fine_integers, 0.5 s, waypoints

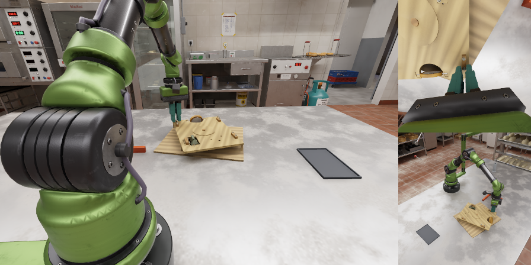R 507 -50 59, 0 0 -100, -37 93 0, 11. Camera -174 -122 314, 90 -2 -43, -3 -100 -1
50683,-4982,5926,-5968,30836,-12,1119

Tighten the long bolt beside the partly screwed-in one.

50404,-4656,5914,-17094,26346,-2,1119
